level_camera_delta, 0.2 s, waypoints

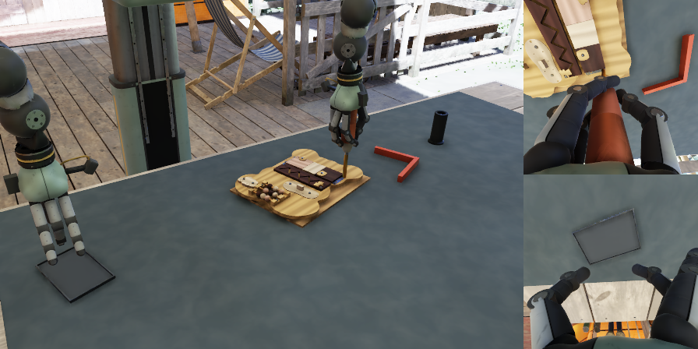R -388 528 715, 0 100 0, 52 -1 -85, 60, tips 0 -39 137, 23 103 129, 0 38 139, -23 102 129. L 221 508 1077, 10 100 3, 85 -10 52, 27, tips 0 15 144, 23 4 144, 0 -30 146, -23 -1 146. Base. Camera 644, 0 50 87, 100 0 0

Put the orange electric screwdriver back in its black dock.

R501500499500500500501t500499500i500499500m500500500r500501500 L500485500500500500485t500484493i500500500m500528490r500499500 B500500500
